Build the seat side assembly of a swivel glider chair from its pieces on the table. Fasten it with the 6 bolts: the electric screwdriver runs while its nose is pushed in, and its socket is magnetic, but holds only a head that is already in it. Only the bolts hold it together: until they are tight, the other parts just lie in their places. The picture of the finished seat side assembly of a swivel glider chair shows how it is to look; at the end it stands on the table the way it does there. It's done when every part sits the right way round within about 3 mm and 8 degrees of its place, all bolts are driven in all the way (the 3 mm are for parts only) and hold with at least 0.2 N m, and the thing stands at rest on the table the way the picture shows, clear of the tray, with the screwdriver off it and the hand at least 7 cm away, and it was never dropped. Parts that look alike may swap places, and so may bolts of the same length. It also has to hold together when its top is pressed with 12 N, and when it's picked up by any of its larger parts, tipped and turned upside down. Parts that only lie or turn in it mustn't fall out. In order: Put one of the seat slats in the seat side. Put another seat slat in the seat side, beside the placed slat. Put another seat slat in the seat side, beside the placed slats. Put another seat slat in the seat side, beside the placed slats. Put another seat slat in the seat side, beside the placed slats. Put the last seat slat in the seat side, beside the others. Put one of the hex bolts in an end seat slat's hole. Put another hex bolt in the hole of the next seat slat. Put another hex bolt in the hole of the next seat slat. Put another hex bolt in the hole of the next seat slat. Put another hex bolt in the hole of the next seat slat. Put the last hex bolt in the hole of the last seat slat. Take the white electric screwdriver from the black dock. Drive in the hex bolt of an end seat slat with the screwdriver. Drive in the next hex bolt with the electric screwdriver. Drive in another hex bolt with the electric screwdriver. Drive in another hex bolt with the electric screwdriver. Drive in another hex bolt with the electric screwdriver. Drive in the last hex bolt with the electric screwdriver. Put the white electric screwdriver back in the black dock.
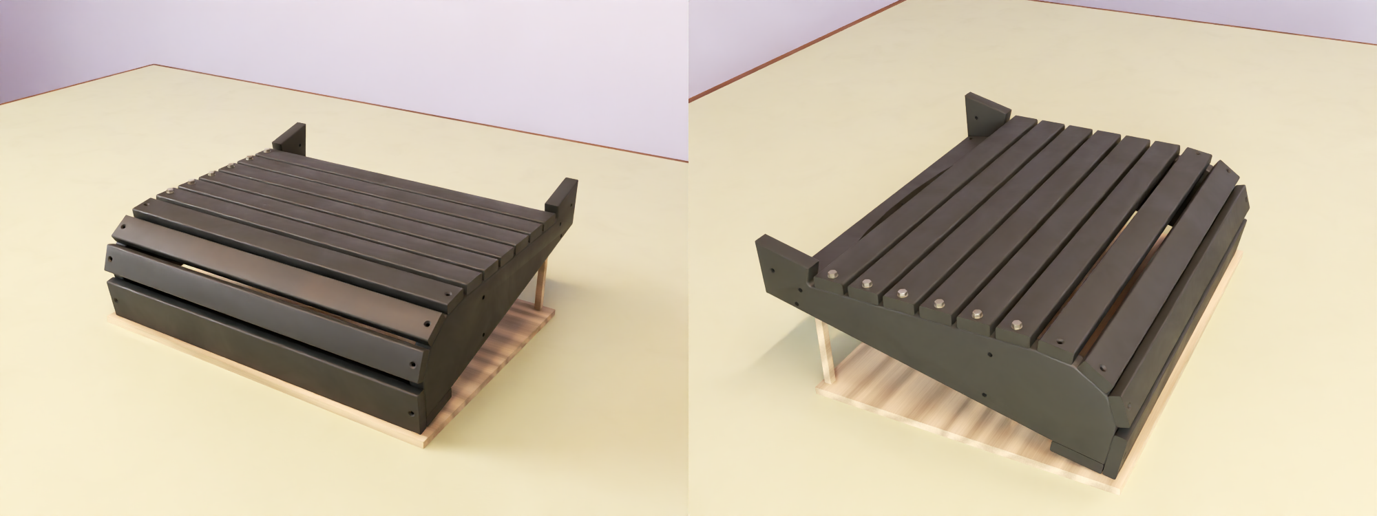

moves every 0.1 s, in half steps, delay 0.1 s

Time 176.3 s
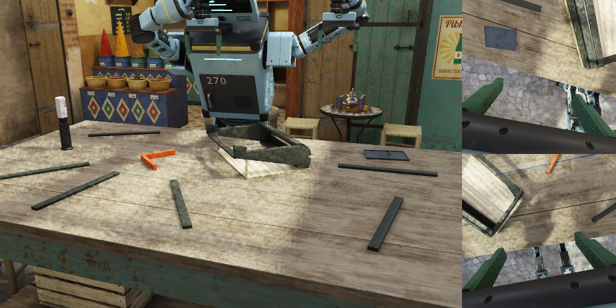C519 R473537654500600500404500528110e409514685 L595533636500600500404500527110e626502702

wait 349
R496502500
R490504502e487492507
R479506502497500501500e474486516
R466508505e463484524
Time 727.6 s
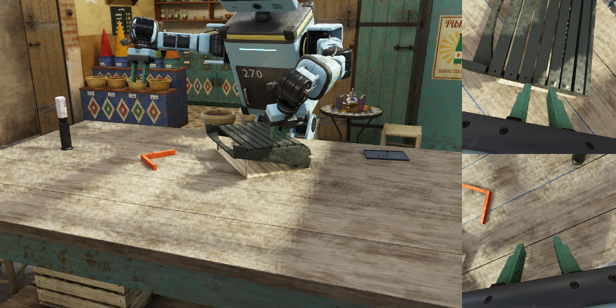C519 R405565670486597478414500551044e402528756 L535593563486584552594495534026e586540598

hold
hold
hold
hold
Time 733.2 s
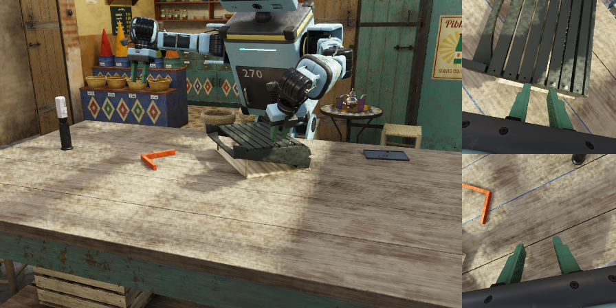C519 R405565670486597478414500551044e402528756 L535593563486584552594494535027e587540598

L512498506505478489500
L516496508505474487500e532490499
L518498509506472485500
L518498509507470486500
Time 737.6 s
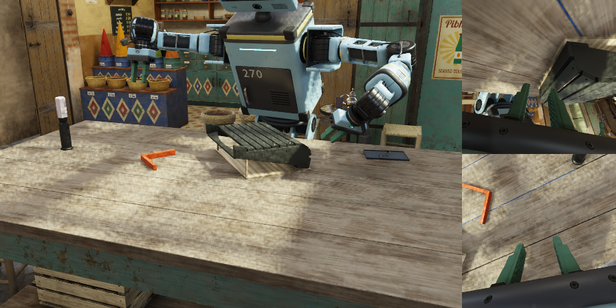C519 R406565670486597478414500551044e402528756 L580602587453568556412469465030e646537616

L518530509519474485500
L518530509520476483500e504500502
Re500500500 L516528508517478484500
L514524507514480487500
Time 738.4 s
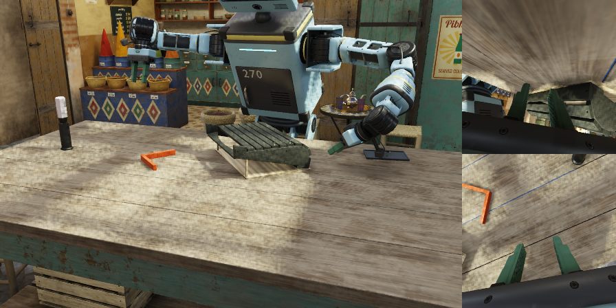C519 R406565670486597478414500551044e402528756 L586614591448564557425499434030e647539617

L502502501
hold
hold
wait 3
B499502506
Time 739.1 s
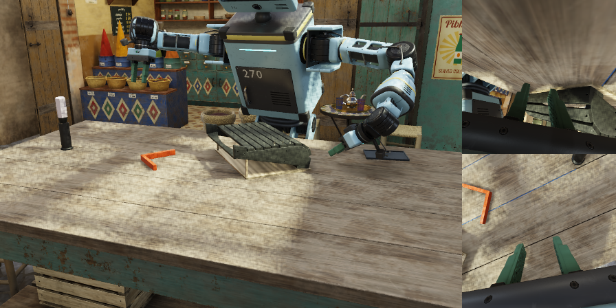C519 R405565670486597478414500551044e402528756 L587615591448564557426501432030e647539617

B495509520
B491517538
B487523552
B485525559
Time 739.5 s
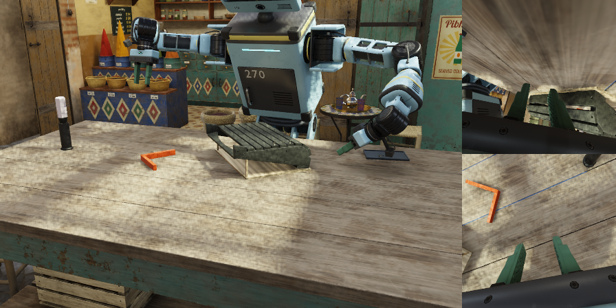C519 R410565664488597477412500548044e405528748 L594614593446564555429501429030e657539623

B485525559
B487522552
B491517538
B495509520
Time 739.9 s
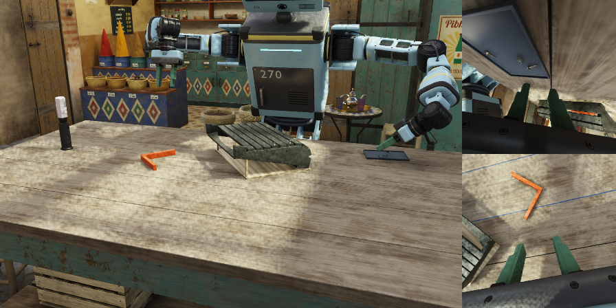C519 R440565640492597475405499530044e416528723 L634615605436564543444500417030e686539644

hold
hold
hold
hold
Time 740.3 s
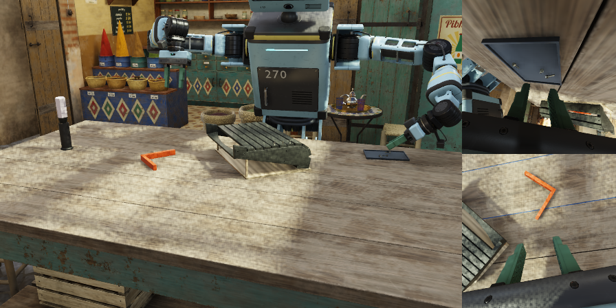C519 R445565636493597475404500527044e419528718 L640615608435564541447500415030e692539649

hold
hold
hold
hold
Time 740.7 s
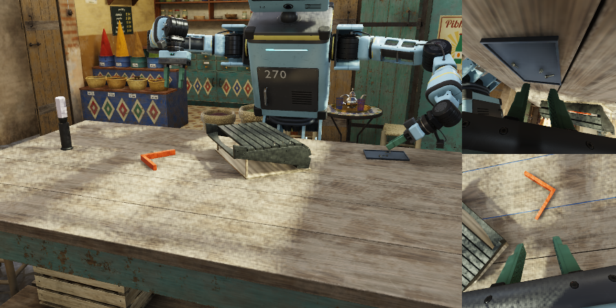C519 R445565636493597475404500527044e419528718 L640615608435564541447501415030e692539649

hold
hold
hold
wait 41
L500500500500500500483
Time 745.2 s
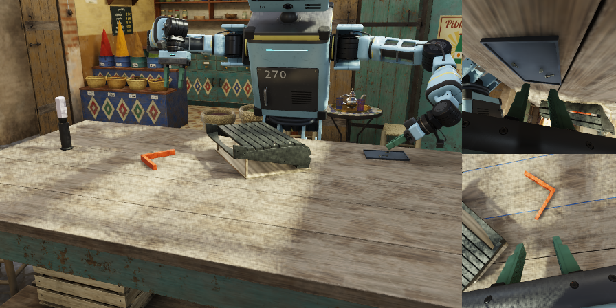C519 R445565636493597475404500527044e419528718 L641615608435564541447501415030e692539649

L499504502
L496510503500498500500
L496512503
L496510503500498500500e504510506
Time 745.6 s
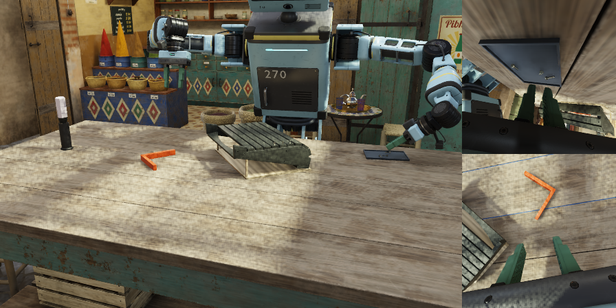C519 R445565636493597475404500527044e419528718 L640616608434564541448501415013e692539649

L496508503
L498510504498498499500
L496508503498496499500
L498510504
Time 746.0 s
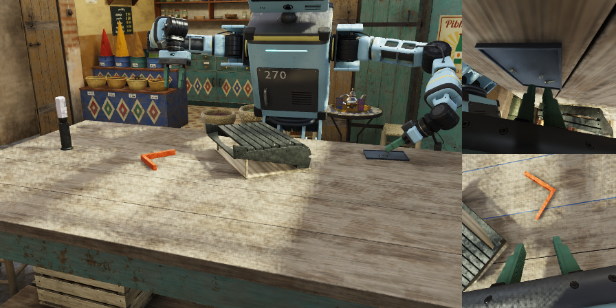C519 R445565636493597475404500527044e419529718 L639618609434564539449500414013e692541650

L498510504500498500500
L496510503
L496510503
L499510502
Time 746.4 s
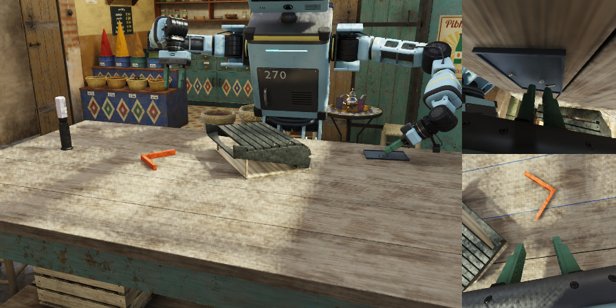C519 R445565636493597475404500527044e419529718 L639620610434564538450500413013e692541650

L500510500500498500500
L500510500
L500508500
L501506498
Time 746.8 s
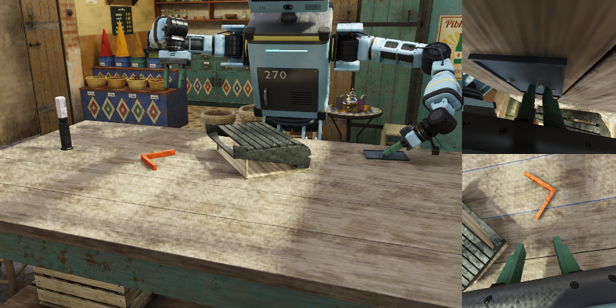C519 R445565636493597475404500526044e419529718 L639623610433564538451500413013e692542650

L501504498
L500500500
hold
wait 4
L500500500500500500487
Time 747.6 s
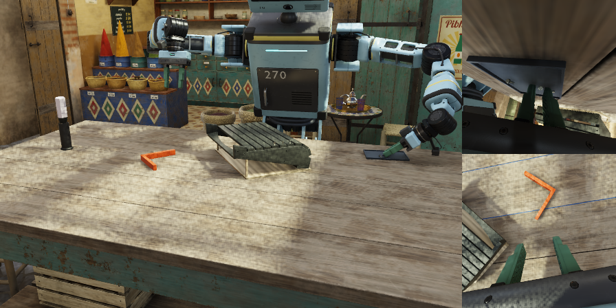C519 R445565636493597475404500527044e419529718 L639623610433564538451500413013e692542649

hold
hold
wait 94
L500496500
L500490500
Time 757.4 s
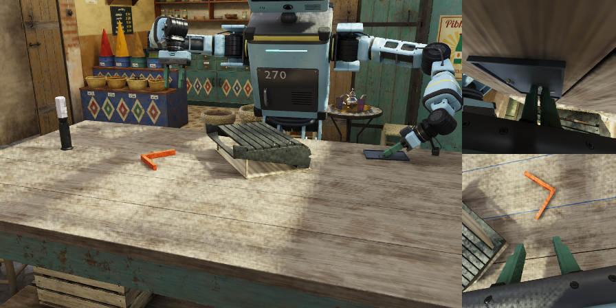C519 R445565636493597475404500527044e419529718 L639623610433564538451500413006e692542649

L498484499497502501500
L498478499497504501500
L495474497495508502500
L492474494491510504500
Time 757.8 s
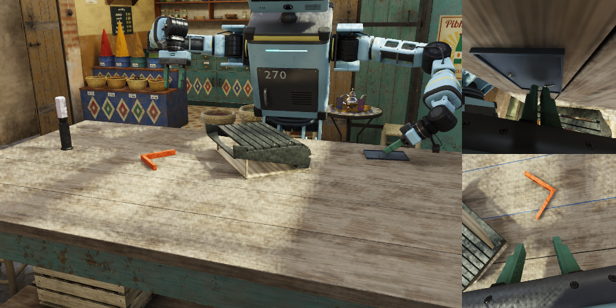C519 R445565636493597475404500527044e419529718 L639620610433564537450499413006e693541651

L489476490486514506500
L488476489483518507500
L484482487480522508500
L483490485480524508500
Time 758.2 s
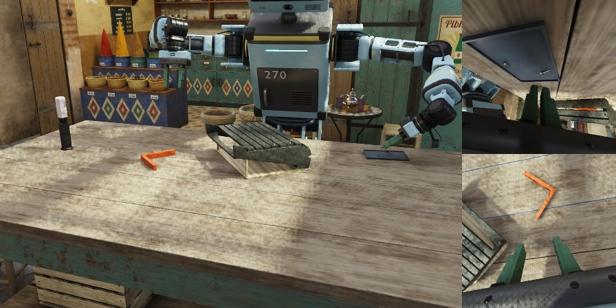C519 R445565636493597475404500527044e419529718 L636614608435566538441488420006e693540651

L483494485479526510500
L482492486478526509500
L482492486478524509500
L483492485479524510500
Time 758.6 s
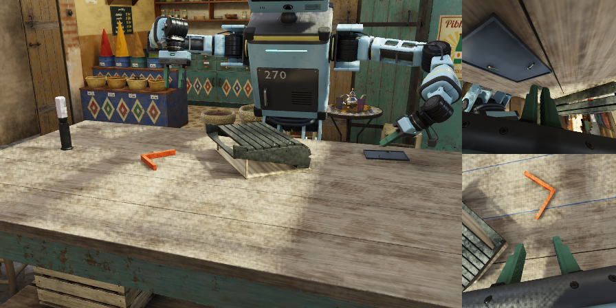C519 R445565636493597475404500527044e419529718 L633612604438568540428472436006e691540648

L483492485479526510500
L482492486478526509500
L482492486479526510500e487494482
L482492486479526510500
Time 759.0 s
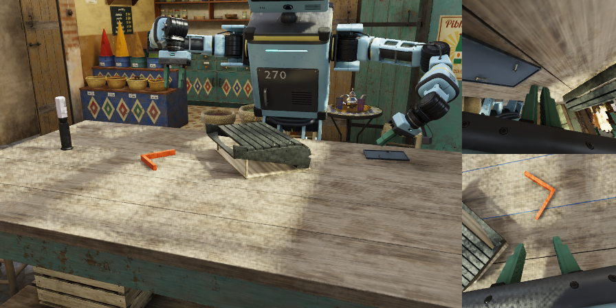C519 R445565636493597475404500527044e419529718 L629610602440570540421459454006e688540645

L483492485479528510500
L483492485479528510500
L483494485481526511500
L483494485482526509500
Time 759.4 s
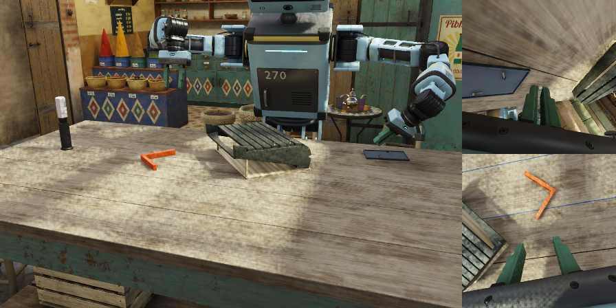C519 R445565636493597475404500527044e419529718 L625608598444572541418446482006e685540641

L483492485480526508500
L483492485481526511500
L483492485481528511500
L483494485482528509500
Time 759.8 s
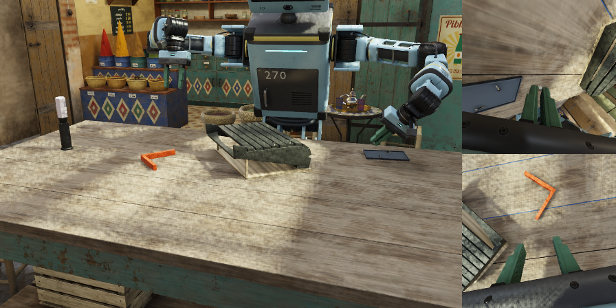C519 R445565636493597475404500527044e419529718 L621607595447574541421439507006e682540637

L483494485482528509500
L483494485483528511500e480496483
L482492486483528511500
L482490486482528509500
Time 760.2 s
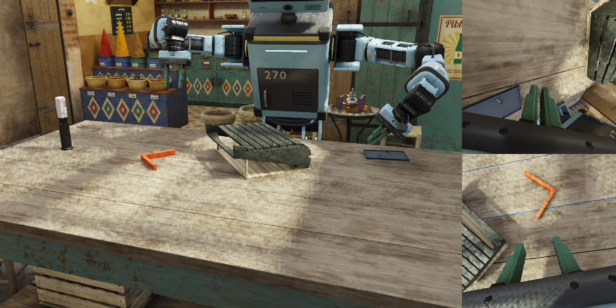C519 R445565636493597475404500527044e419529718 L617605591450576542430436532006e678540634

L482492486482528509500
L480490486483528511500
L482492486485530512500
L483492485484530510500
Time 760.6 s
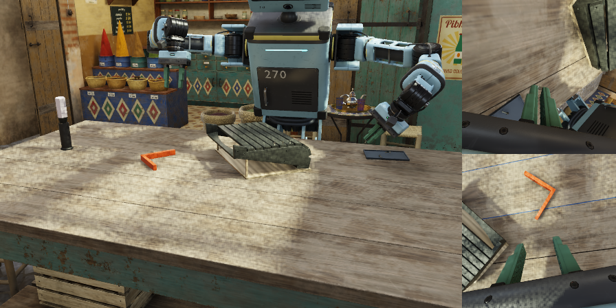C519 R445565636493597475404500527044e419528718 L613603588453578543444437554006e674540630

L483492485484530510500
L481492484485530512500
L483494485486528511500e477496484
L480492486486528511500
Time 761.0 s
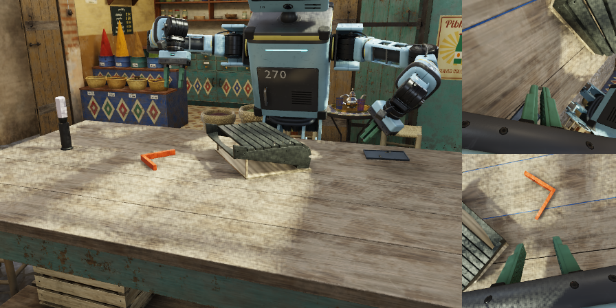C519 R445565636493597475404500527044e419528718 L610601585457579544465441572006e669541627

L483490485486530511500
L485492486486530511500
L485494486486528511500
L483492485486528511500
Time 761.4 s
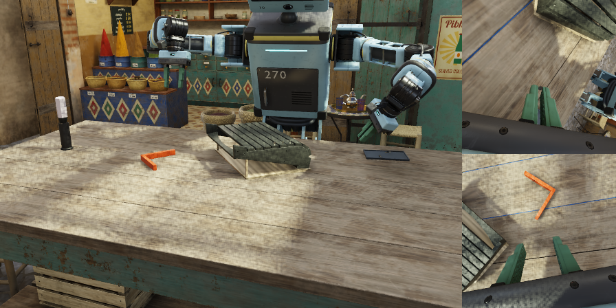C519 R445565636493597475404500527044e419529718 L606600582460580544487447584006e664540624

L480492486487530512500
L482494486487530512500
L483492485487532512500
L483492485487530512500e471492487
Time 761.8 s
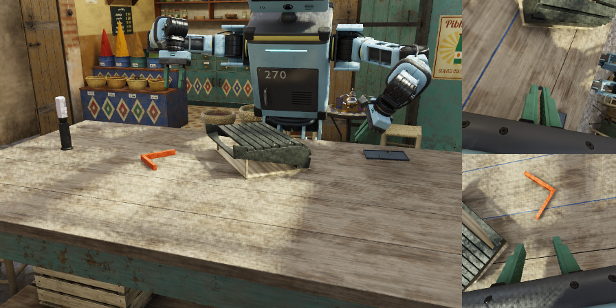C519 R445565636493597475404500527044e419529718 L602598578463581545511456589006e658541621

L480490486487530512500
L481490484487530512500
L483492485487530512500
L482494486487530512500
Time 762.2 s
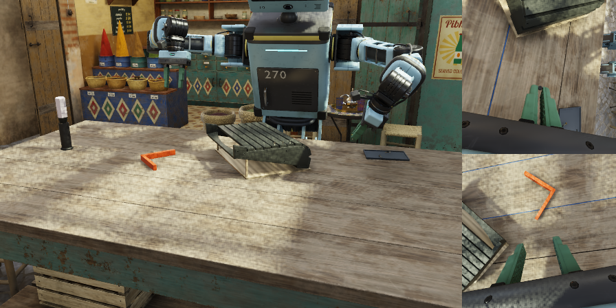C519 R445565636493597475404500527044e419529718 L598596575466583545536467587006e651540618

L480492486489532512500
L482492486490530511500
L482492486490530511500
L483492485489530512500
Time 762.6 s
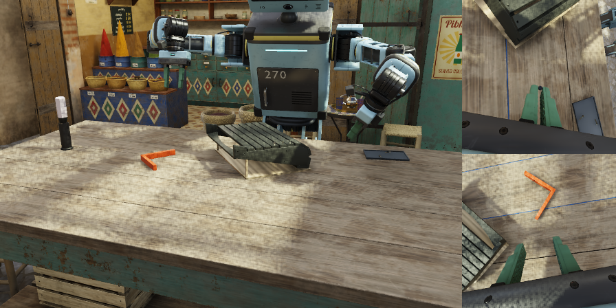C519 R445565636493597475404500527044e419529718 L594594572470583546558478578006e644540616

L485492486490528511500
L488494489493526510500
L488496492494522508500
L490498493495516506500
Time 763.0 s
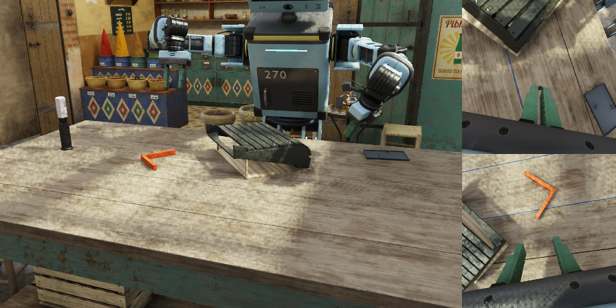C519 R445565636493597475404500527044e419529718 L591592569472584547575489565006e636540614

L495498493495510504500
L497498496499506502500
hold
L498500499
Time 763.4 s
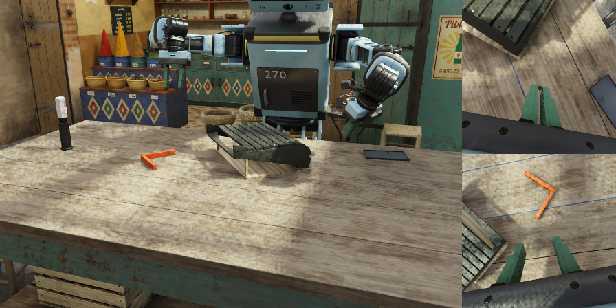C519 R445565636493597475404500526044e419529718 L590592567474584547581493558006e631540613

hold
hold
hold
hold
B501498496
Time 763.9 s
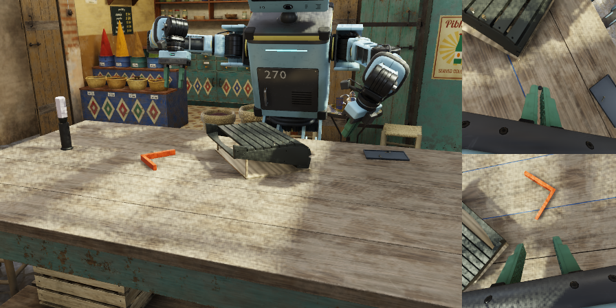C519 R445565636493597475404500526044e419529718 L589592567474584547581493558006e631540613

B504493484
B508485466
L496500500500502500500 B511477451
B513473442
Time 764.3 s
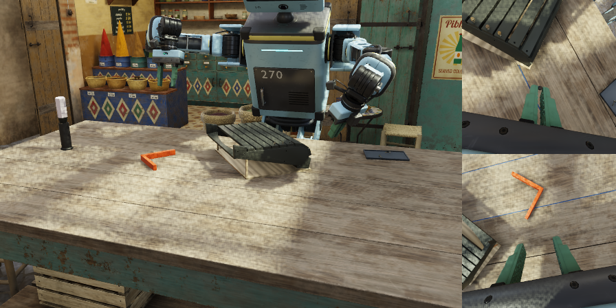C519 R434564643490596476406499533044e415529725 L574592565477584549585494552006e621540609

B513472441
B511475447
B509482460
B505491478
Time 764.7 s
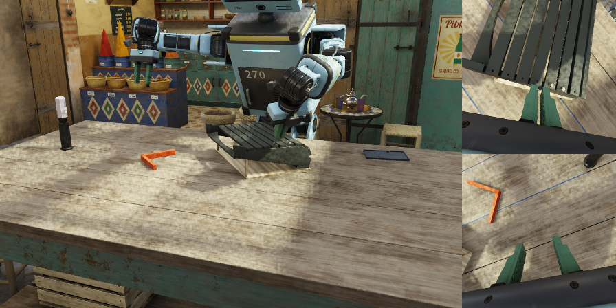C519 R408565666487597477413500549044e404529750 L532592565487584552593493536006e587540600

hold
hold
hold
hold
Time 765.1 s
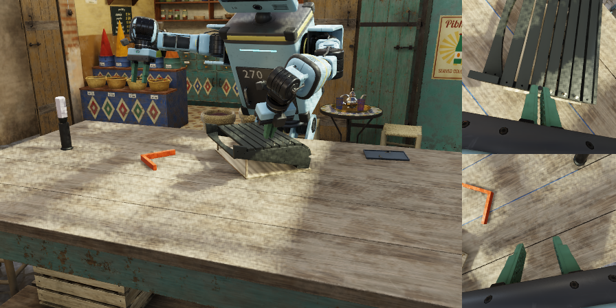C519 R406565669486596478414500551044e402529755 L528592565487584552594494534006e579540599

hold
hold
L500500500
hold
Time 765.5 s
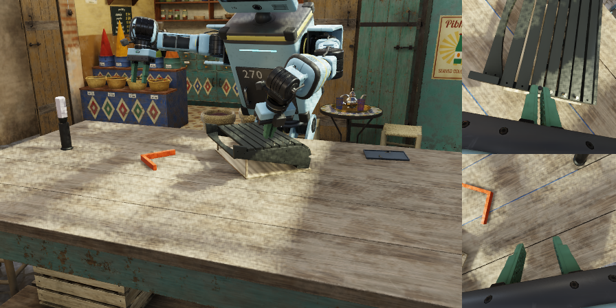C519 R406565669486597478414500551044e402529755 L528592565487584552594493534006e579540599

hold
hold
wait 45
L500502500
L500508500
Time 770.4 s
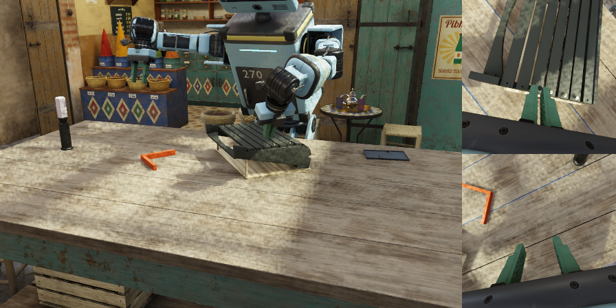C519 R406565669486597478414500551044e402529755 L527592565487584552594493534006e579540599

L500514500
L501520503499500502500
L502520501
L503518499
